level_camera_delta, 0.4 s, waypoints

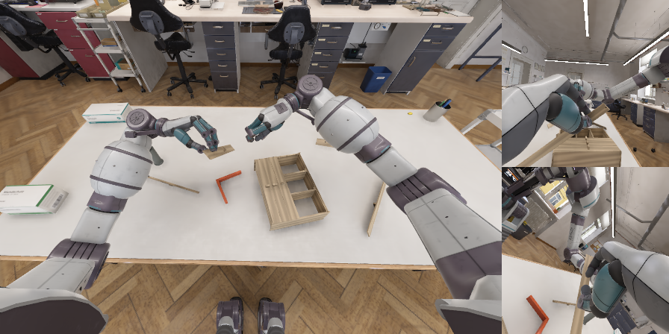R 5 429 431, -63 77 -13, -55 -55 -63, 10, tips 24 37 133, 26 80 135, 9 54 93. L -137 413 375, 70 50 -51, -70 62 -35, 0, tips 22 -48 153, 29 -67 155, 6 -67 155. Base. Camera 713, 0 81 59, 100 0 0

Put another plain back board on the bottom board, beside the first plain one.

R478506500504484502501t500500500i500500500m500500500 L540497483512517475500t502483494i499510496m500506497 B500500500
